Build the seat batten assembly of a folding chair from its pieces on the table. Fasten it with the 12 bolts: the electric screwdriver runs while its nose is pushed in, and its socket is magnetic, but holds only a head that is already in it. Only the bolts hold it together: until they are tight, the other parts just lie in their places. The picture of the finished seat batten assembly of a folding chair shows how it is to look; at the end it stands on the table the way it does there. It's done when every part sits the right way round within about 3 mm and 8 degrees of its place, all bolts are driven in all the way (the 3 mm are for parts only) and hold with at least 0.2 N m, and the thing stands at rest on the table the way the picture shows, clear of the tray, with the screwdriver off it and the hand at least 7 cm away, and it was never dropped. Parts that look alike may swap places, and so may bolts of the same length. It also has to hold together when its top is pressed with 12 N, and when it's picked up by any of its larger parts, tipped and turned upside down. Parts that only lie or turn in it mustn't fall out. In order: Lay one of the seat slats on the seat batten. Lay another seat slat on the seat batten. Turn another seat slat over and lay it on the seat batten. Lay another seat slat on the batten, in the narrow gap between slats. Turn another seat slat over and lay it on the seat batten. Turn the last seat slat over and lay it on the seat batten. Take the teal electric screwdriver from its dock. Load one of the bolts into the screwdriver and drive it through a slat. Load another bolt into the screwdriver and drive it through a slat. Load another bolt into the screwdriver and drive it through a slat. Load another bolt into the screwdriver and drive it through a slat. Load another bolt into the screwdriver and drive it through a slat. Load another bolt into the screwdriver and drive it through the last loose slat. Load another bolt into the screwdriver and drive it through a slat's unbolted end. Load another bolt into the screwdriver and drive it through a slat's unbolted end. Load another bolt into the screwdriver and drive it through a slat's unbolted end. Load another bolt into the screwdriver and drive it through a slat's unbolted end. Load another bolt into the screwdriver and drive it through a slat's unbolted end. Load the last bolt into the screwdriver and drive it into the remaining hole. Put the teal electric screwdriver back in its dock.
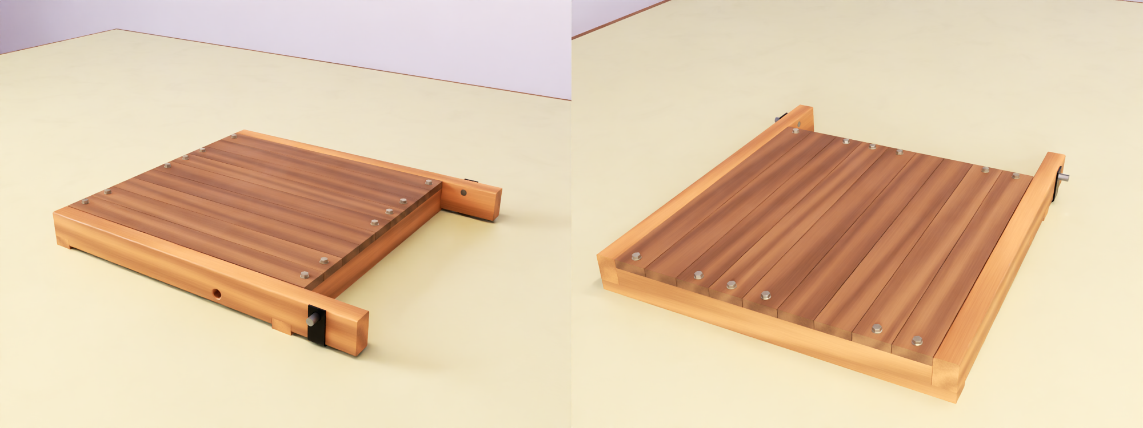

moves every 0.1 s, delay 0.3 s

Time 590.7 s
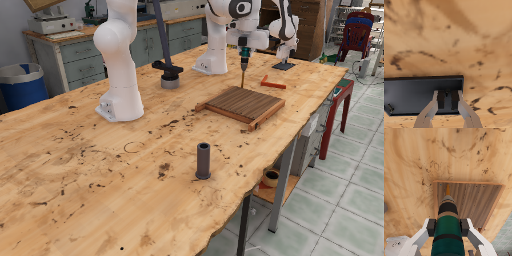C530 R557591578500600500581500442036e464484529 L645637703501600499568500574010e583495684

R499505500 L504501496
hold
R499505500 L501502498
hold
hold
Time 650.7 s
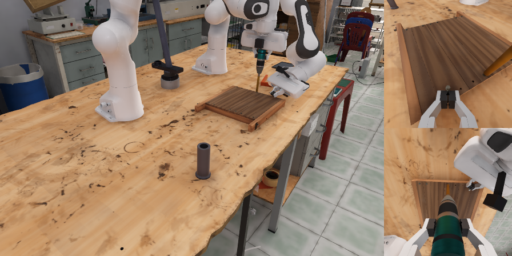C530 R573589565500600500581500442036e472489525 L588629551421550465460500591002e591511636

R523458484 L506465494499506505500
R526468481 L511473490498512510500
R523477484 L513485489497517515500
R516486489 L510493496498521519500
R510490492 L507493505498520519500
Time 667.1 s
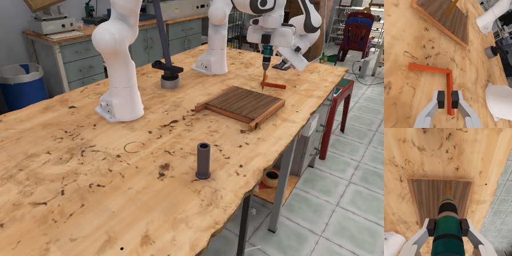C530 R579585560500600500581500442036e473490524 L612615618434555449426440531010e578489661

L512507554522478493500
L513506553522479493500
L514506553522479494500
L513506554522478493500
L512506554521478493500
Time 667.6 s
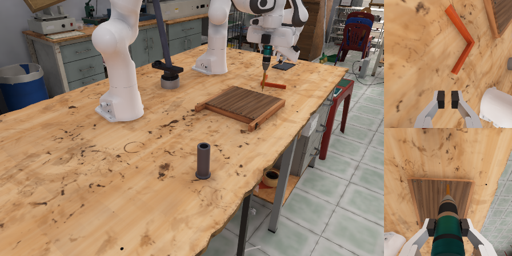C530 R579585561500600500581500442036e473490524 L618619645462581454419448474010e566482666

L512505552521480494500
L511507544518483495500
L509515529513488496500
L505522515507494498500
L502520506
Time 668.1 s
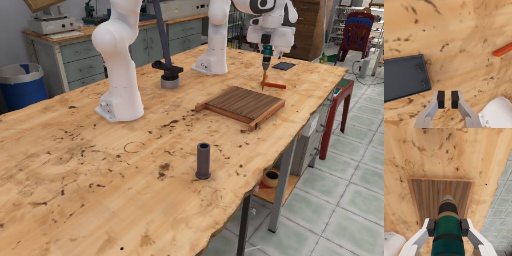C530 R579585561500600500581500442036e473490524 L624622674486597478435474429010e562480669

R500499500 L502512501
L501505500
hold
hold
hold
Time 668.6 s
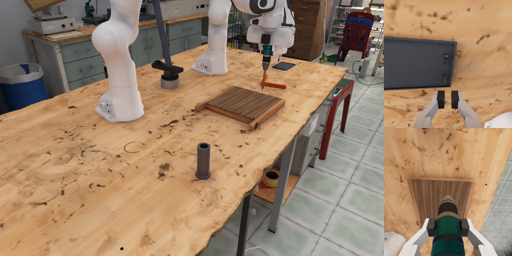C530 R579585561500600500581500442036e473490524 L626629682491599488443485419010e570484669

hold
hold
hold
hold
hold
L500500500
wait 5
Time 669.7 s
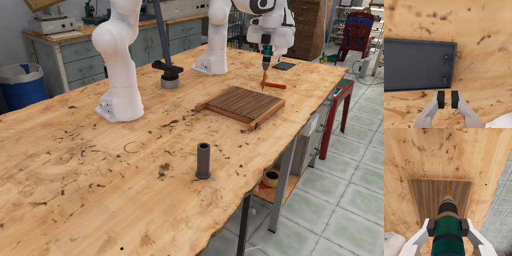C530 R579585561500600500581500442036e473490524 L626630682491599489443485419010e571484669

hold
hold
hold
hold
hold
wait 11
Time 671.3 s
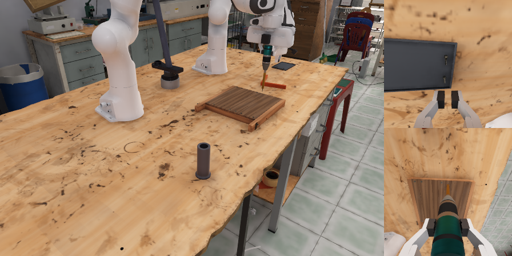C530 R579585561500600500581500442036e473490524 L626630682491599489443485419010e571484669

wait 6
R500500499 L501504500
R501502499 L502510501501499500500
R501504499 L501515501
R501506500 L499516502500499500500
R500505500 L499513502
R500504500 L500509501
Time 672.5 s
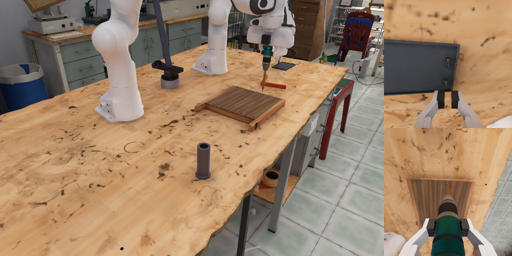C530 R579586560500600500581500442036e473490524 L627633682491599489443486419010e573486669

R500502500 L500504500
R500501501
R500500502
R499499501
R499500499
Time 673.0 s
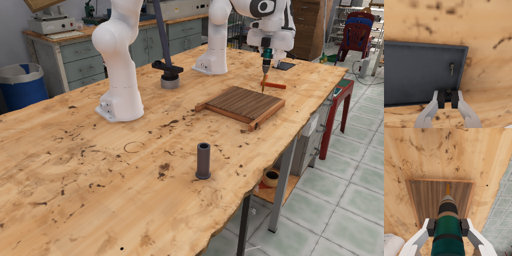C530 R579588560500600500581500442036e475491523 L627638683491599489444486419010e578489669

R499500497
R500500497
R503499499
R503499501
R501500503
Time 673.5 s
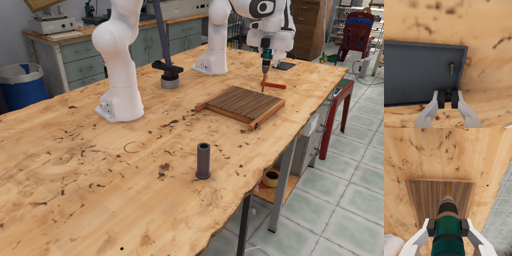C530 R579589560500600500581500442036e475491523 L626638683491599489444486419010e578489669

hold
R499500501
R499500499
R499501499
hold
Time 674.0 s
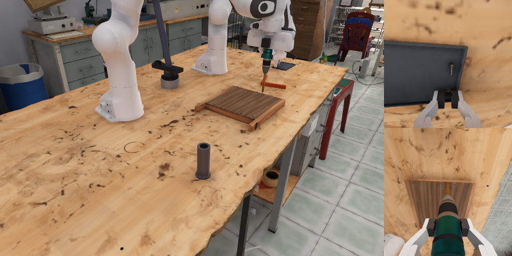C530 R579589561500600500581500442036e475491523 L626638683491599489444486419010e578489669

hold
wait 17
L500501500
hold
hold
hold
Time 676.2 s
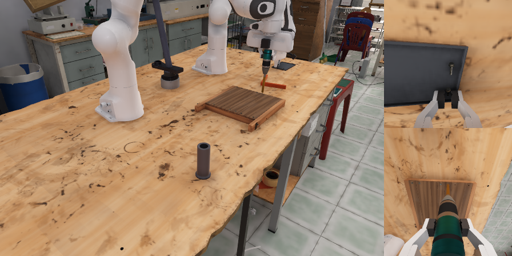C530 R579589560500600500581500442036e475491523 L626638683491599489444486419010e578489669

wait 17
L500500500500500500497
hold
hold
hold
hold
hold
hold
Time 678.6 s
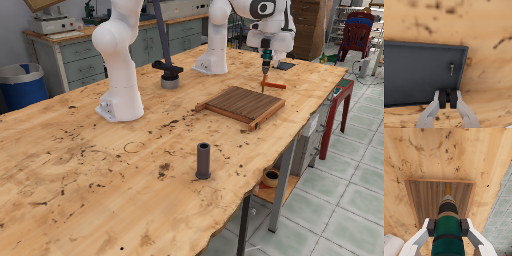C530 R579589560500600500581500442036e475491523 L626638683491599489444486419006e578489669

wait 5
R500500500 L501500501
R500502500
R500504500 L502500502501500499500e502501496
R500505500 L503501503503500498500
R499505500 L504501503504500497500
R499506500 L503501503506500496496e502502489
R499506500 L502500502506500495500
R500506499 L500500501506500496500
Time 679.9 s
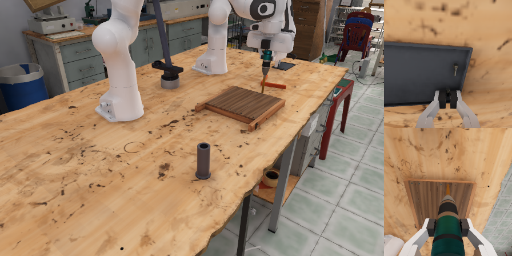C530 R579591560500600500581500442036e476491523 L628638684493599491443489418006e579490668

L500500501504500497508e501502491
R500505499 L500500500502500499514
R500505500 L500500500501500500505
L500500500500500500497
R499505500
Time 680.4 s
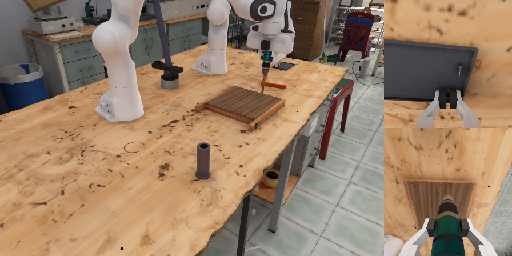C530 R579591560500600500581500442036e476492523 L628638685500600500443500418013e580490663

R499505500
L500500499500500500497
hold
R499505499
R499506499
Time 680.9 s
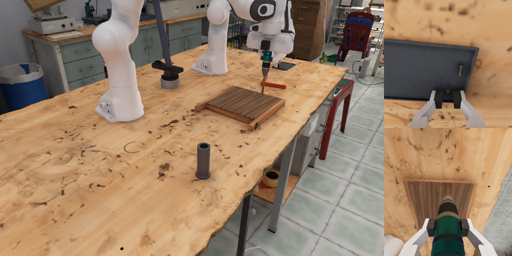C530 R579591561500600500581500442036e476492523 L628638685500600500443500418017e580490663

L499501501
R500505499 L498501502
L496500503
L496499502500500500503e499500496
L497500502
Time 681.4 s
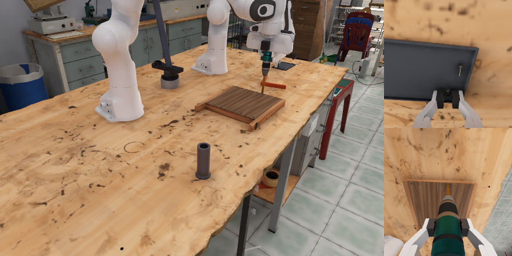C530 R579592560500600500581500442036e476492523 L628638685500600500443500418012e580490663

hold
L499502501501500500497
L500501500
R500505500
R500505500
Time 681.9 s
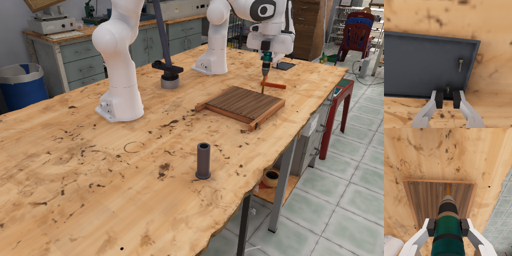C530 R579592560500600500581500442036e476492523 L627638686500600500443500418015e580490662

hold
R500505499
L500500500500500501503
hold
L500500500500500500500
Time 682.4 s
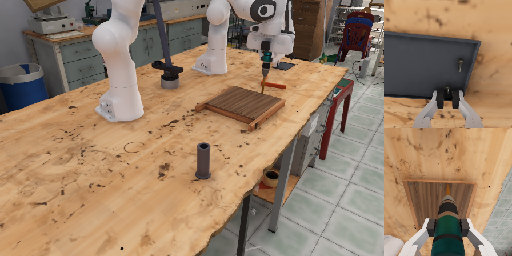C530 R579592560499600500581500442036e477492523 L627638686500600501443501418012e580491662

L500500500500500500497
R500505500 L500500500
hold
hold
R499505499
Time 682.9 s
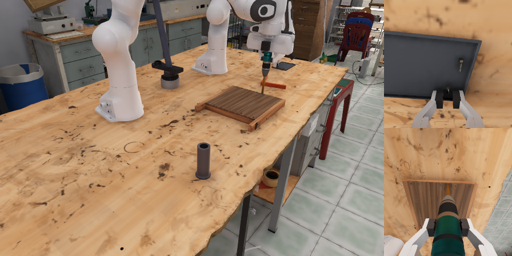C530 R579592560499600500581501442036e477492523 L627638686499600501443500418012e580491662

hold
hold
L500500500500500500503
hold
hold
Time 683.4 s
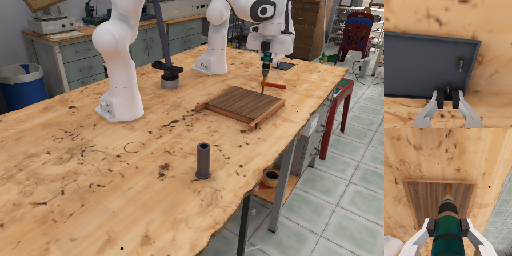C530 R579592560500600500581500442036e477492523 L627638686499600501443500418012e580491662

R499505499 L500500500500500500497
hold
hold
hold
hold
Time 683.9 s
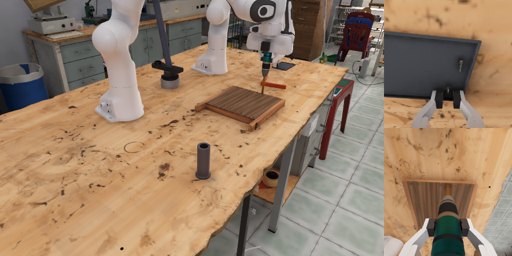C530 R579593560500600500582500442036e477492523 L627638686499600501443500418015e580491662

hold
hold
L500500500500500500503
hold
hold
L500500500500500500497
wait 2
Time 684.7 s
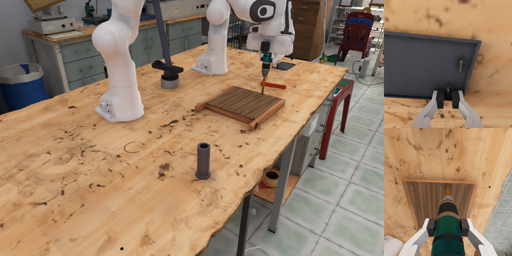C530 R579593560500600500581500442036e476492523 L627638686499600501443500418015e580491662

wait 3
L500500500500500500503
hold
hold
L500500500500500500497
hold
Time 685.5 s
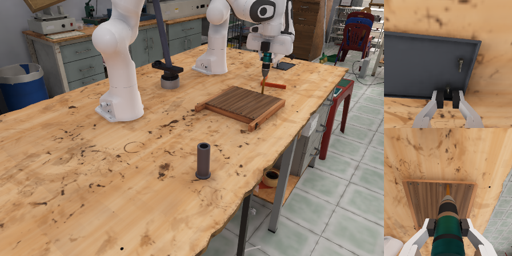C530 R579593560500600500581500442036e476492523 L627638686499600501443500418015e580491662

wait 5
L500500500500500500503
L500501500
L500501501
L500501501500500500497
hold
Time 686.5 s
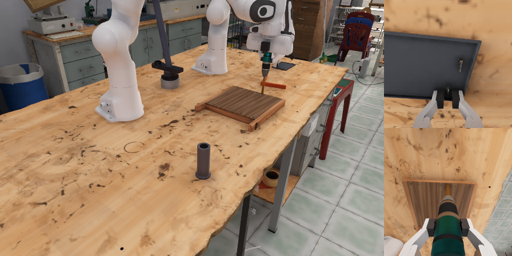C530 R579593560500600500581500442036e476492523 L627638686499600501443500418012e580491662

hold
hold
hold
hold
hold
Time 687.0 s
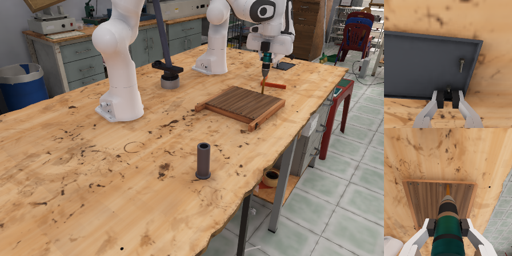C530 R579593560500600500581500442036e476492523 L627638686499600501443500418012e580491662

hold
L500500500500500500503
hold
hold
L500500500500500500497
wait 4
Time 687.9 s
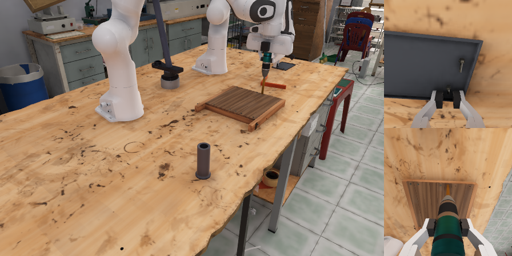C530 R579593560500600500581500442036e476492523 L627638686499600501443500418014e580491662

hold
hold
L500500500500500500503
hold
hold
L500500500500500500495
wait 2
L500500500500500500497
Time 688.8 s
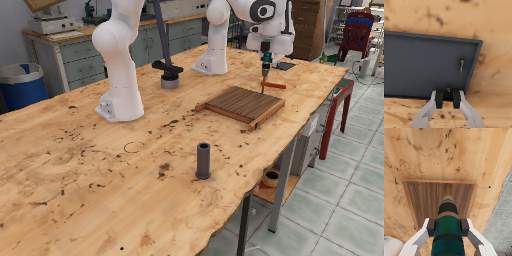C530 R579593560500600500581500442036e476492523 L627638686499600501443500418015e580491662

hold
L500500500500500500497
hold
hold
L500500500500500500504
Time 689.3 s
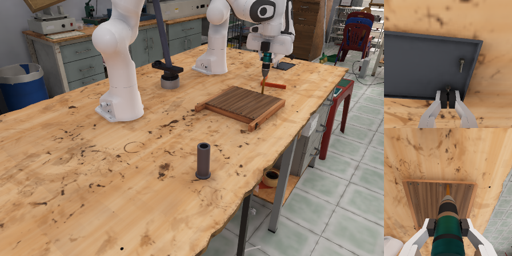C530 R579593560500600500581500442036e476492523 L627638686499600501443500418002e580491662

hold
hold
hold
hold
hold
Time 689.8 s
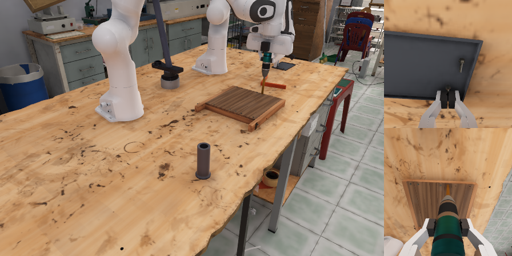C530 R579593560500600500581500442036e476492523 L627638686499600501443500418002e580491662

hold
hold
hold
hold
hold
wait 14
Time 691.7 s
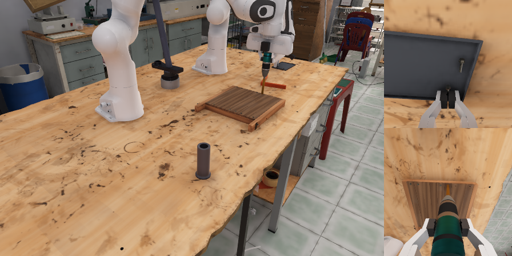C530 R579593560500600500581500442036e476492523 L627638686499600501443500418002e580491662

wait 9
L500494500
L500486499
L500473497498503500500
L498464493495508501500
L496470485490516503500
L493486476485525505500
L492496470482530506500
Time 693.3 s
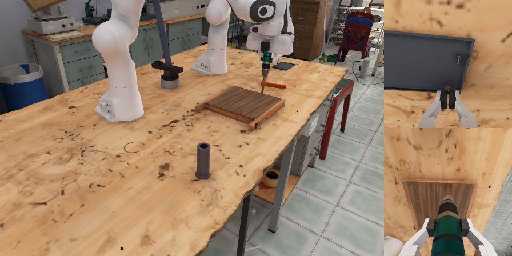C530 R579593560500600500581500442036e477492523 L626633686499600500442499419002e574487661

L494497467481530506500
L494497464481530506500
L493498462481531506500
L491498456481530505500
L489498449482529505500
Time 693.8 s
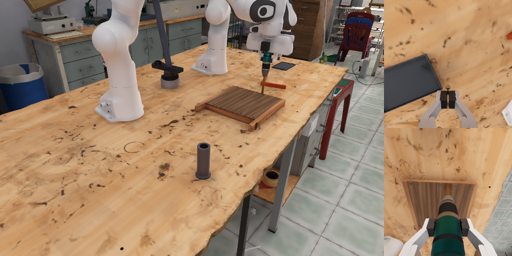C530 R579593560500600500581500442036e476492523 L624624673487596477414477454002e564481666

L489498445483528505500
L490497444484526505500
L490497443485523505500
L489496442486522504500
L488497443487521504500
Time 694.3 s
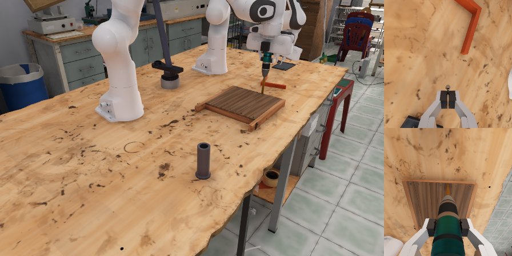C530 R579593560500600500581500442036e476492523 L619623650461584462408464513002e569484662

L488497445488519504500
L488499445488518504500
L488500443488517503500
L487500443489516503500
L486499444490516503500
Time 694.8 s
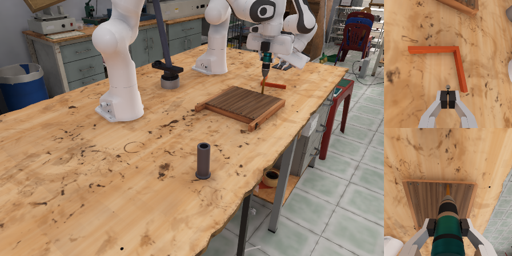C530 R579593560500600500581500442036e476492523 L613621621440572463425466556002e574488654

L488499445490516503500
L490498446490516503500
L491498446490515503500
L489498445490514503500
L487498445491514503500
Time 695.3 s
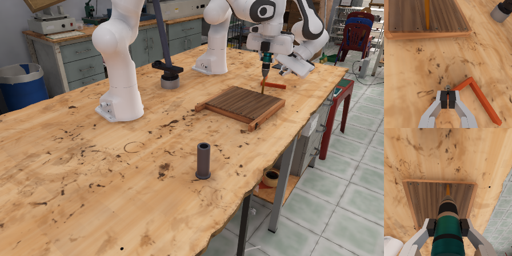C530 R579593560500600500581500442036e476492523 L607620593427562472448475582002e579494644

L487497444491514503500
L487496444491514503500
L487497446491513503500
L490502453492511502500
L492510462494509502500
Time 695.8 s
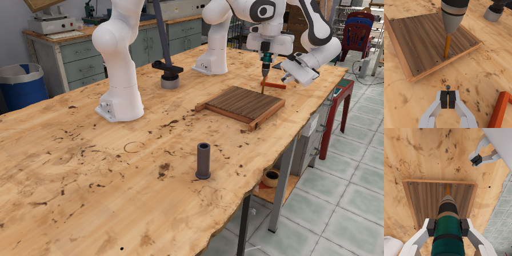C530 R579593560500600500581500442036e476492523 L602618565418554484473488596002e584505633

L496518478496505502500
R500505500 L498523492498502501500
L501520500
L500513501
L500508500
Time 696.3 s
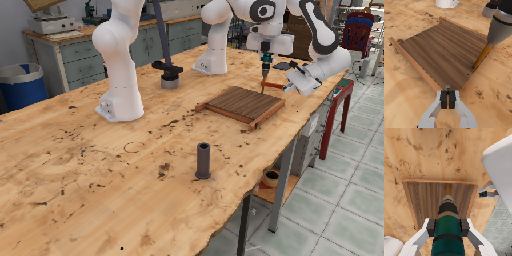C530 R579593560500600500581500442036e477492523 L597621543413550494493499600002e588520622

L500506500
L500505501
L501503501
L500502501
L500502500
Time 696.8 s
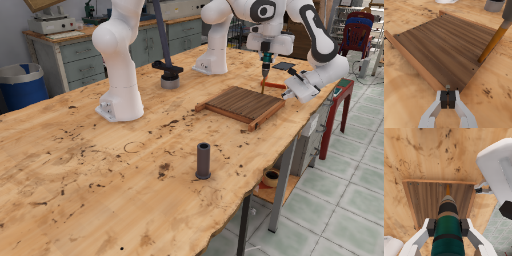C530 R579593560500600500581500442036e477492523 L597628543413550494493500600002e589524621

L500503500
L500504500
hold
hold
hold
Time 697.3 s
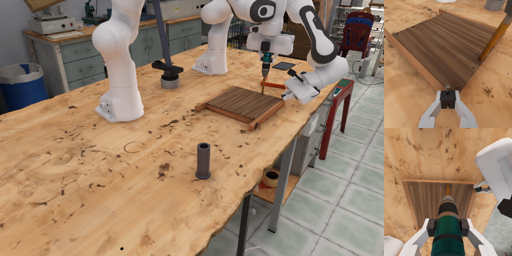C530 R579593560500600500581500442036e477492523 L597629543413550494493500600002e590525621

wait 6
R500501499
R500495499
R500488499
R500481500
R502468500 L499500501
R502458499 L499493502
R506454496 L499482503500499501500
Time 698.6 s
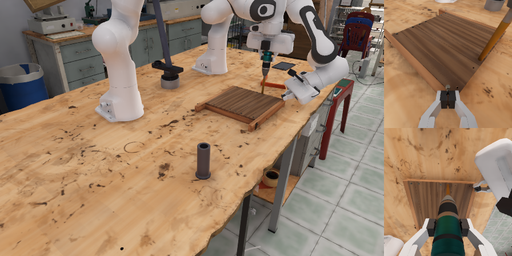C530 R579591560500600500581500442036e476492523 L597629543413549494493500600002e590525621

R510455493 L499469504500498502500
R513463490 L497469509498494507500
R514470490 L494478516497490513500
R513479493 L493488522496486518500
R510486496 L492490523495485519500
